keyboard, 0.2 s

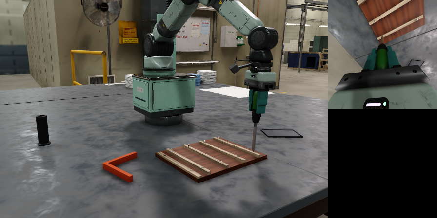R 306 195 858, 0 100 1, -30 -1 95, 29. Camera 371, 0 22 97, 100 0 0

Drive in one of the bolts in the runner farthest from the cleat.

> f2 x29
